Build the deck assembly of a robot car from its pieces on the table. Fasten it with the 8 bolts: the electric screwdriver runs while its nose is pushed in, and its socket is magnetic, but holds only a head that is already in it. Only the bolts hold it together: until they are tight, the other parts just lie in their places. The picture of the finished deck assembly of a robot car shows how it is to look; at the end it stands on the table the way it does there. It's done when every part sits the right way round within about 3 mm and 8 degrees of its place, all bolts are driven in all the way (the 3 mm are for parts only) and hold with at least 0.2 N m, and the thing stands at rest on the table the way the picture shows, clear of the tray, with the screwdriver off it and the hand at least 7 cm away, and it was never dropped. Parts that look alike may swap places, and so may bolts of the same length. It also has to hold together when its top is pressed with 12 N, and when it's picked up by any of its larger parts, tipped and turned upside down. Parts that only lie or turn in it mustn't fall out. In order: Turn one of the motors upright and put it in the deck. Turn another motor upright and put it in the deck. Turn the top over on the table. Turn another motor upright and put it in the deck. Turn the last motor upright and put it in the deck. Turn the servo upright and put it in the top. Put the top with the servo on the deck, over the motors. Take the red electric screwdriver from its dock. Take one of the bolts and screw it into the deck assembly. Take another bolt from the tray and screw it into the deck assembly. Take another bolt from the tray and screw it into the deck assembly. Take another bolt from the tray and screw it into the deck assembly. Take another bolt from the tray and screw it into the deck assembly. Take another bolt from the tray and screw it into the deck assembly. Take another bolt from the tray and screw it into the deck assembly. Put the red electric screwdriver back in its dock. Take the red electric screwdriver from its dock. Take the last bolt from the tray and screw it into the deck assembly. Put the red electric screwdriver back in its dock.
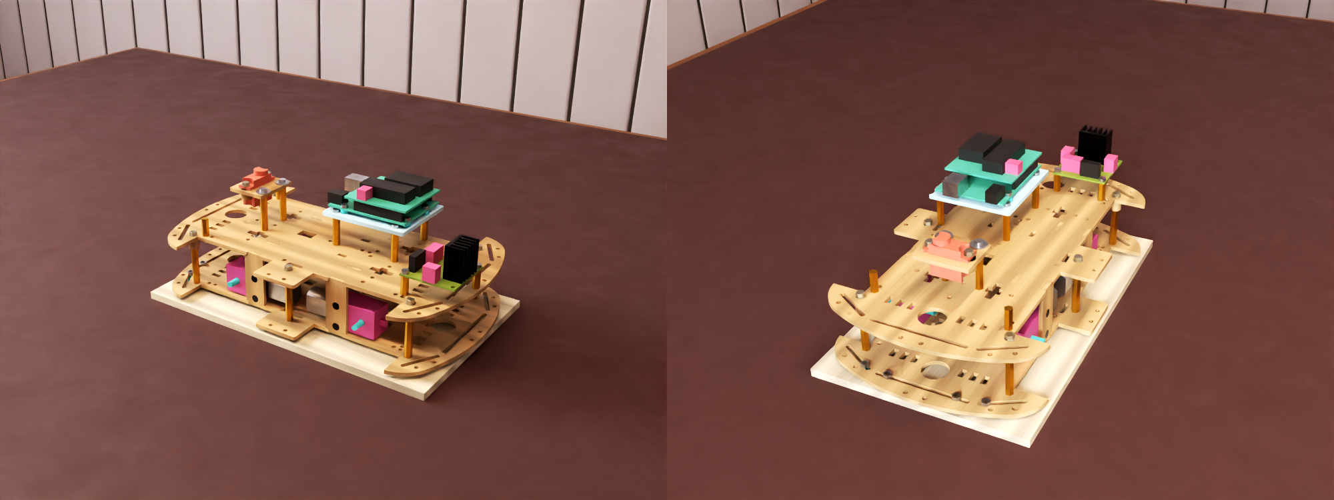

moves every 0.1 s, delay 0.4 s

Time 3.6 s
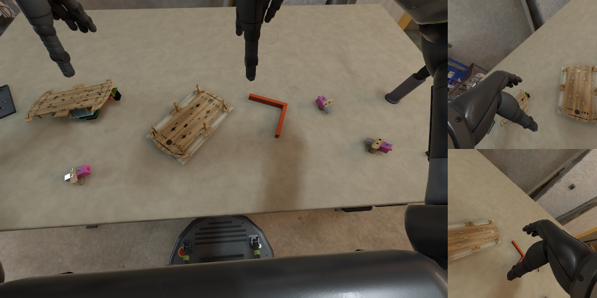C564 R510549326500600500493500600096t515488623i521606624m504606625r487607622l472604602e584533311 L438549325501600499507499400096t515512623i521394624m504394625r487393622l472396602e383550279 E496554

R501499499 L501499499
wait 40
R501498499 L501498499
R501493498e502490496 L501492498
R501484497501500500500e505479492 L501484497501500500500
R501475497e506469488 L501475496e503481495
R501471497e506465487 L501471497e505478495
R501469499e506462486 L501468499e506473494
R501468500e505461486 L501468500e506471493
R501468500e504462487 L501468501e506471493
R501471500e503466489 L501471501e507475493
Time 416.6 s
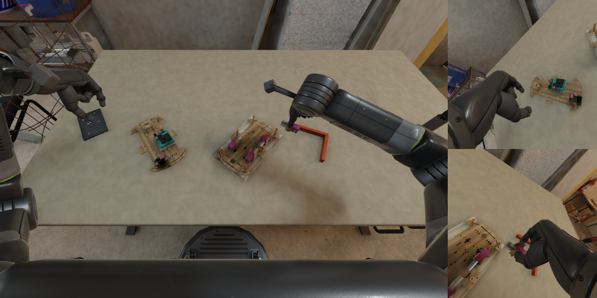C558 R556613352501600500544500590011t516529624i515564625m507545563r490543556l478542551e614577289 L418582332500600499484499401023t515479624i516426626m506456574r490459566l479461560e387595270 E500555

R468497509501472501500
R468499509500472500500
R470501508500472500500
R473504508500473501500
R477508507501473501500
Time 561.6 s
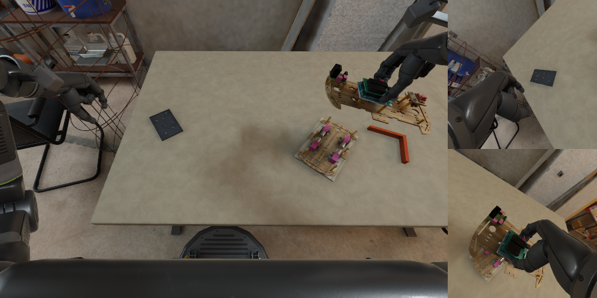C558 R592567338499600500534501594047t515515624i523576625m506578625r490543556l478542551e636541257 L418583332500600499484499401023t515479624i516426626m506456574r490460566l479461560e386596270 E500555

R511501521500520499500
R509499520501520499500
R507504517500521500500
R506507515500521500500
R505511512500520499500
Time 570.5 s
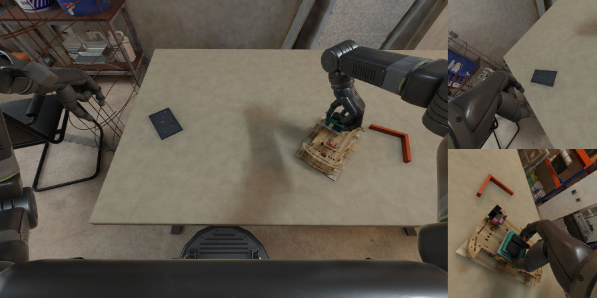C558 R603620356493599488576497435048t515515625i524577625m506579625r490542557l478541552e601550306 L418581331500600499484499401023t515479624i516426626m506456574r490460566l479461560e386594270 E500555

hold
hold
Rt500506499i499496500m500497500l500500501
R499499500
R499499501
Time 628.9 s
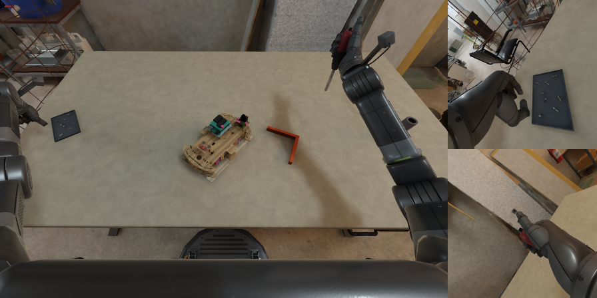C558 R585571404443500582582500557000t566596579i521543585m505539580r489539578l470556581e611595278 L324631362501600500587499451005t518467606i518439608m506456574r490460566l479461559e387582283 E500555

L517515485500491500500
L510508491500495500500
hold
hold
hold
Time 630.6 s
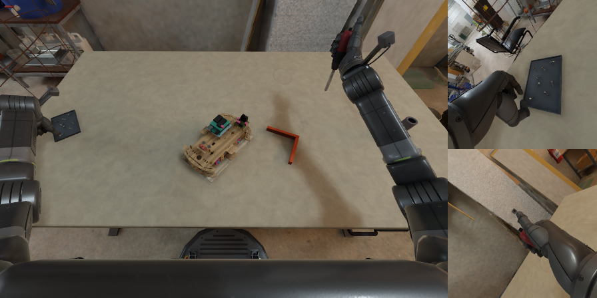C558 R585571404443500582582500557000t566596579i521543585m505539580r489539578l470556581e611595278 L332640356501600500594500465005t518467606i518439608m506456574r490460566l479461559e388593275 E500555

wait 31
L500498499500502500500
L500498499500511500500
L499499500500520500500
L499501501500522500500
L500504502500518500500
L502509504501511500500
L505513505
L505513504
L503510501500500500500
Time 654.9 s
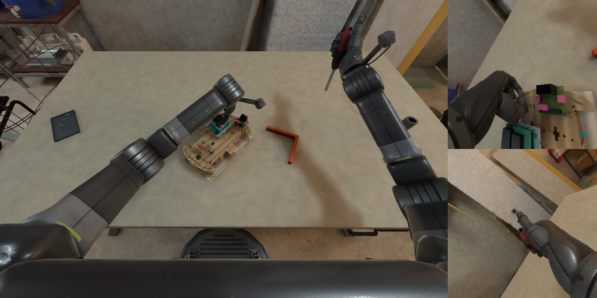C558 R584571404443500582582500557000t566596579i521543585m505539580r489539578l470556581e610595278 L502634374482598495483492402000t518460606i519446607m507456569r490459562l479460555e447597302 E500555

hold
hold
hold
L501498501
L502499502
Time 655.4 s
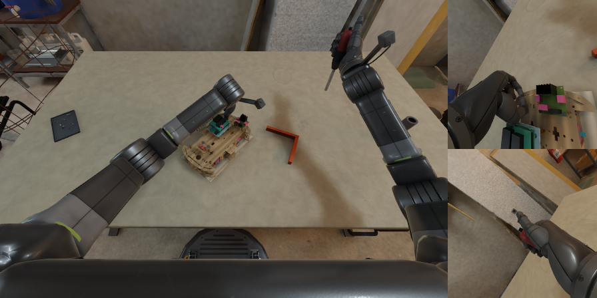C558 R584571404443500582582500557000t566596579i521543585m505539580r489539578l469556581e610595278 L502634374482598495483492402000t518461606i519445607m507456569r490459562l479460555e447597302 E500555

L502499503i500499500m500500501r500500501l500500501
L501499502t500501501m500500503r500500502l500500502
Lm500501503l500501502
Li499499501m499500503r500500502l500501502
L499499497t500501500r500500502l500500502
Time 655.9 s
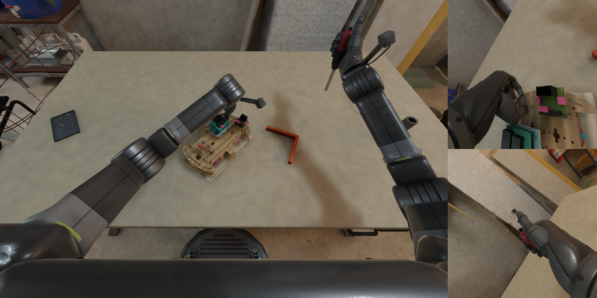C558 R584571404443500582582500557000t566596579i521543585m505539580r489539578l469556581e610595278 L503634375482598495483492402000t518461606i519444607m507456569r490459562l479460555e448596303 E500555

L498499495l500500502
L498499494m500500501r500501501
Rt496501501r500500497 L498499493
Rt495502500i500499498m500500498r500499498 L498500493
Ri500499498m500500498 L498500494
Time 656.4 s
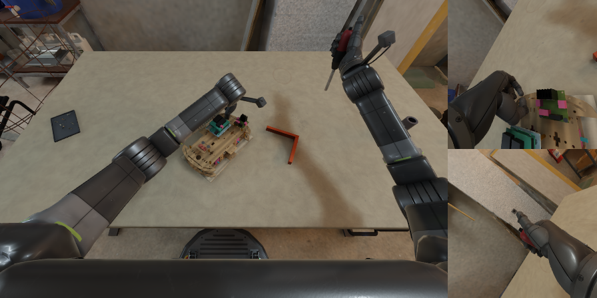C558 R584571404443500582582500557000t566596579i521543585m505539580r489539578l469556581e610595278 L503634376482598495483492402000t518462606i518443608m506456573r490459565l479461558e448596303 E500555

Rt496502499
Ri500499498m501500498r500500498 Lt500502500i500498500
L499497500
Ri500499498m500500498 L499492501t500503500i500496500
Rt502499501m500500498r500500498 L499485502
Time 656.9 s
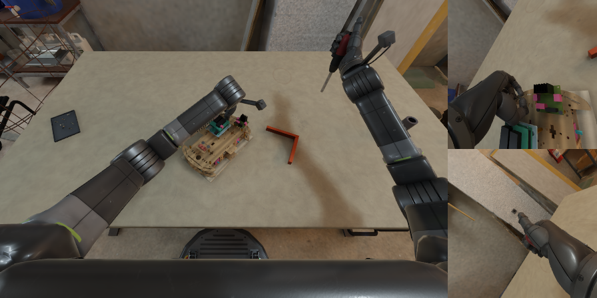C558 R584571404443500582582500557000t561597579i521542582m505539577r489538576l469556580e610595278 L503634373482598495483492402000t518463606i518443608m506456574r490460566l479461560e447597302 E500555

Rt505497501i500499498 L500482501i500499500
Rm500500498 L500487500
Ri500499498m500500498r500500498
Rm500500498
Ri500499498m500500498r500500498
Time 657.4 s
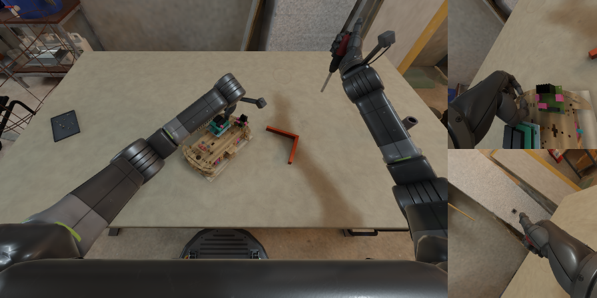C558 R584571404443500582582500557000t560598579i521541581m505538576r489538575l470556580e610595278 L503631373482598495483492402003t518466606i518439608m506456574r490460566l479461560e447596302 E500555

Rm500500498
Ri500499498m500500498r500500498
Rm500500498
Ri500499498m500500498r500500498
Rm500500498
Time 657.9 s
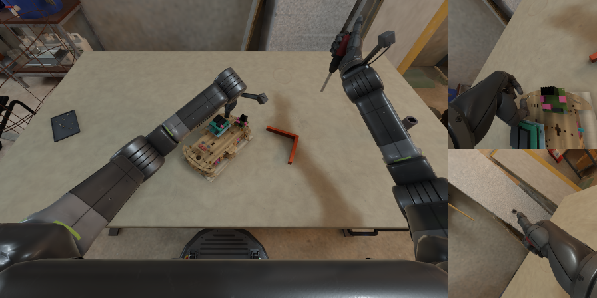C558 R584571404443500582582500557000t564595579i521540580m505537575r489537574l470556580e610595278 L503628374482598495483492402003t518466606i518439608m506456574r490460566l479461560e447595303 E500555

Ri500499498m500500498r500500498
Rm500500498
Ri500499498r500500498
Rm500500497
Rr500500498
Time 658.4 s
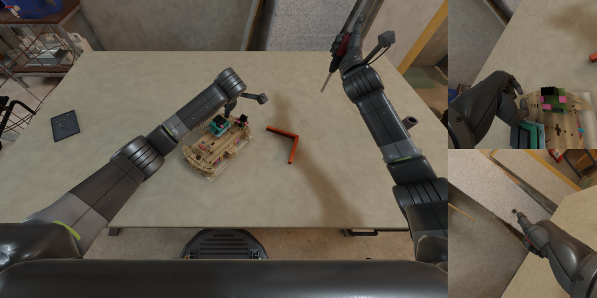C558 R584571404443500582582500557000t564595579i521539579m505536573r489537573l469556580e610595278 L503628374482598495483492402003t518466606i518439608m506456574r490460566l479461560e447595303 E500555

Ri500499498
Rm500500497r500500498
hold
Ri500499498r500500498
hold
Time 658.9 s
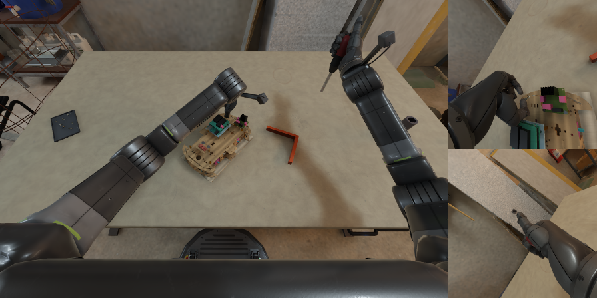C558 R584571404443500582582500557000t564595579i521538578m505535572r489536572l469556580e610595278 L503628374482598495483492402003t518466606i518439608m506456574r490460566l479461560e447595303 E500555

Rm500500497r500500498
Ri500499498
hold
Rr500500498
R494498498500499500500i500500498 L498495499
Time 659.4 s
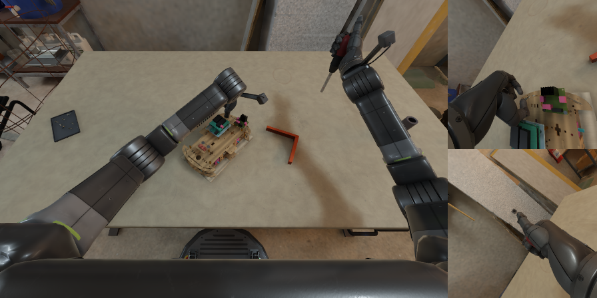C558 R584571404443500582582500557000t565595579i521538577m505535571r489535571l469556580e610595278 L503628374482598495483492402003t518466606i518439608m506456574r490460566l479461560e447595303 E500555

R482500495500496500500 L495485497
R468501491501493500500r500500498 L490475494
R456503487502491501500 L481468489501501499500
R450503485502490501500e490512498 L473470483501502497500
R446503485502488501500r500500498 L464479478501504495500
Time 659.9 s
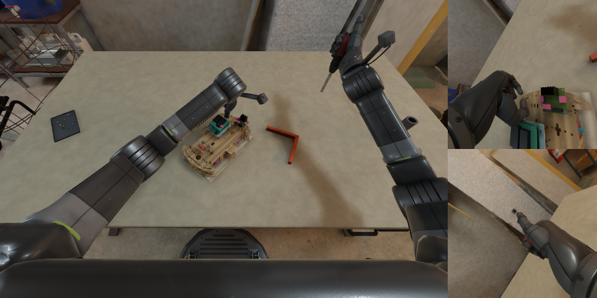C558 R584571404443499582582500557000t565595579i521537577m505534571r489534571l469556580e610595278 L503628374482598495483492402003t518466606i518439608m506456574r490460566l479461560e447595303 E500555

R446502485502488501500e489509501 L459489475500505494500t500501500e449506487
R447503486503488502500e487509503 L458496475500506493500
R447503486503489501500 L459501476500506493500
R447503485502489501500r500500498 L462508477500506493500
R448502484502488501500 L469513481500506494500
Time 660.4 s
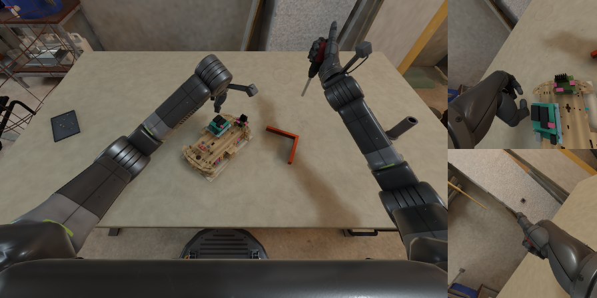C558 R562573397431496572572500570000t565595579i521537576m505534571r489534570l469556580e605600277 L493615368486599498480495402003t518466606i518439608m506456574r490460566l479461560e436596302 E500555

R449502485502488501500e485507506 L481518489500505495500
R448503485502488501500m500500497e483506507 L492517495500503496500
R448503486503488501500e481506507 L498510498
R449504486503489501500e480506508
R448504485502489501500r500500498
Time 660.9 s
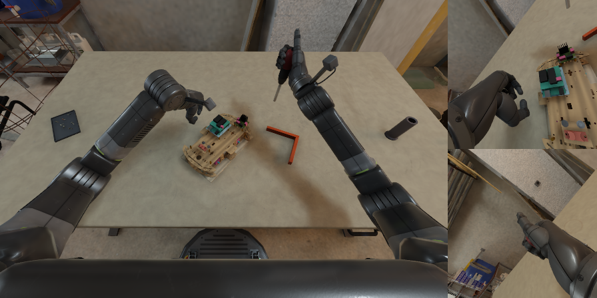C558 R536575390418491556557498582000t565595579i521537576m505534571r489534570l469556580e598606279 L475618356497600500470499405004t518467606i518439608m506456574r490460566l479461560e412601290 E500555

R448503484502489501500
R451503485502489501500
R458506488502490501500
R473511492r500500498
R488512496501497500500
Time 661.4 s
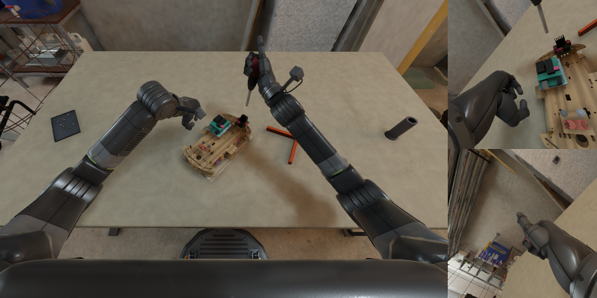C558 R508577382409486538539496592000t565595579i521537576m505533570r489534570l469556580e587610282 L473622355501600499467500406004t518467606i518439608m506456574r490460566l479461560e409603285 E500555

R497508498 L501499499
hold
hold
hold
R500498499
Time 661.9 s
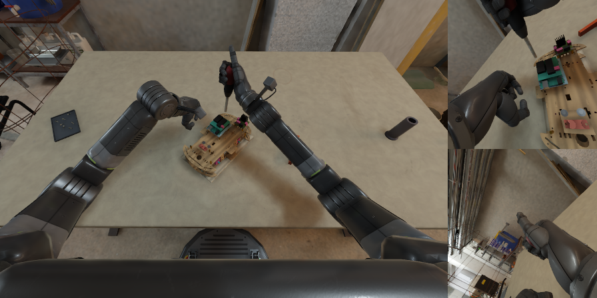C558 R491581377405483525526494596000t565595579i521537576m505533570r489533570l469556580e578613283 L473622355501600499467500405004t518467606i518439608m506456574r490460566l479461560e409603285 E500555

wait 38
R500499499500500499500
R498504502499500496500
R495509505498500493500
R495511505498500493500
R496511503498500495500
R498506501
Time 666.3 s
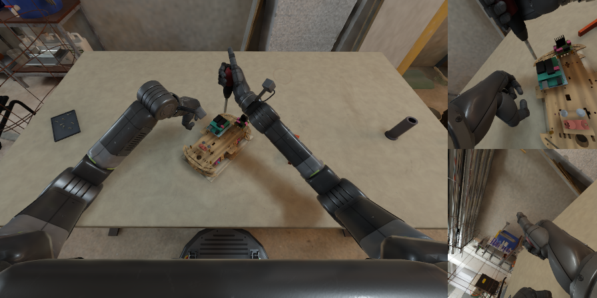C558 R491583377404484525526493596000t565595579i521537576m505533570r489533570l469556580e578613283 L473622355501600499467500405004t518467606i518439608m506456574r490460566l479461560e409603285 E500555

hold
R500499499
hold
hold
hold
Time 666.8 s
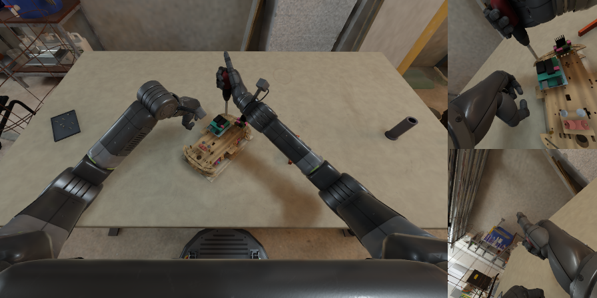C558 R488588379403492525525494597000t565595579i521537576m505533570r489533570l469556580e579611286 L473622355501600499467500405004t518467606i518439608m506456574r490460566l479461560e409603285 E500555

hold
hold
Ri500499498
hold
hold
Ri500500498r500500498
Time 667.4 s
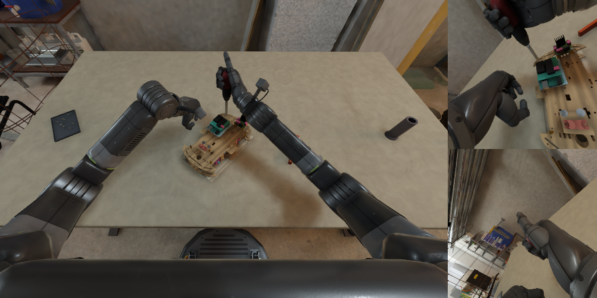C558 R488588379403492525525494597000t565595579i521537576m505533570r489533570l469556580e579611286 L473622355501600499467500405004t518467606i518439608m506456574r490460566l479461560e409603285 E500555

hold
hold
hold
hold
hold
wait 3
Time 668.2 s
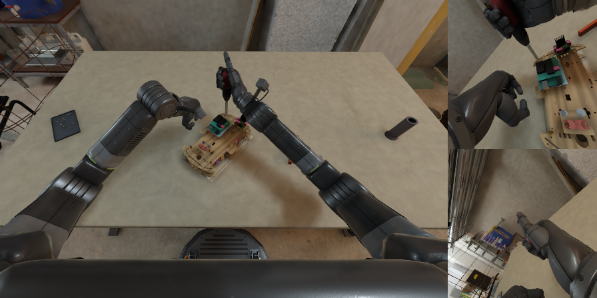C558 R488588379403492525525494597000t565595579i521537576m505533570r489533569l469556580e579611286 L473622355501600499467500405004t518467606i518439608m506456574r490460566l479461560e409603285 E500555

hold
hold
hold
hold
hold
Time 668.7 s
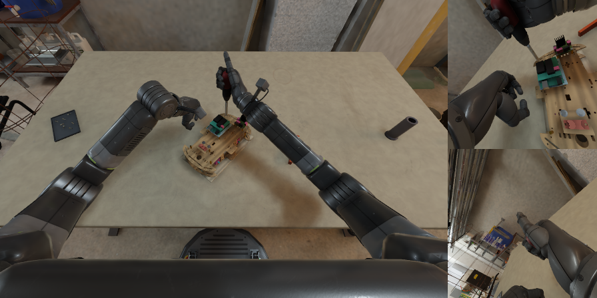C558 R488588379403492525525494597000t565595579i521537576m505533570r489533569l469556580e579611286 L473622355501600499467500405004t518467606i518439608m506456574r490460566l479461560e409603285 E500555

hold
hold
hold
hold
hold
hold
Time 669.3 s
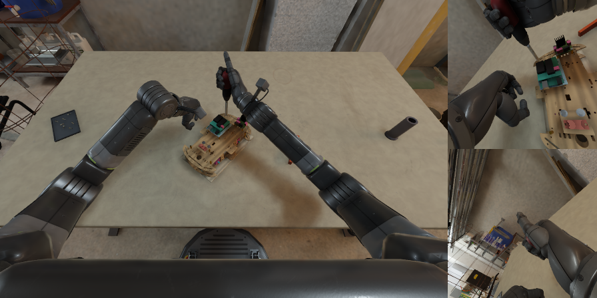C558 R488588379403492525525494597000t565595579i521537576m505533570r489533569l469556580e579611286 L473622355501600499467500405004t518467606i518439608m506456574r490460566l479461560e409603285 E500555

hold
hold
hold
hold
hold
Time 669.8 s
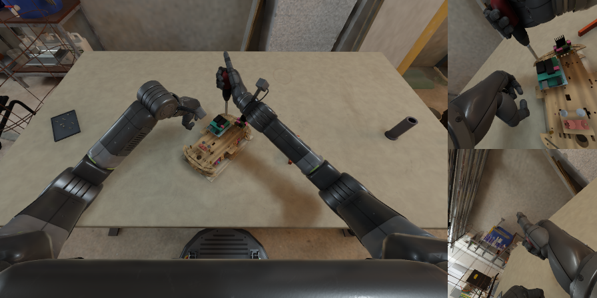C558 R488588379403492525525494597000t565595579i521537576m505533570r489533569l469556580e579611286 L473622355501600499467500405004t518467606i518439608m506456574r490460566l479461560e409603285 E500555

hold
hold
hold
hold
hold
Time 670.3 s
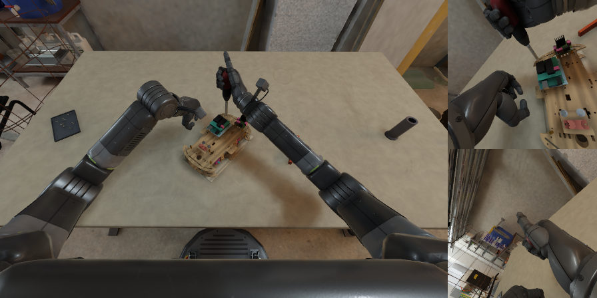C558 R488588379403492525525494597000t565595579i521537576m505533570r489533569l469556580e579611286 L473622355501600499467500405004t518467606i518439608m506456574r490460566l479461560e409603285 E500555

hold
hold
hold
R501500499
R501502499
